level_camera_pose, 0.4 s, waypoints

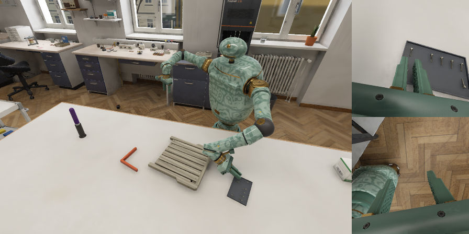R -78 672 1335, 0 100 0, -62 0 78, 58. L 343 790 556, 75 53 -39, -46 0 -89, 11. Base. Camera 823, 0 58 81, 100 0 0
R481668584500600500438500578058 L586697389575553461454500411011 B500500500

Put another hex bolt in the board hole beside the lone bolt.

L586700390575554461454500411011
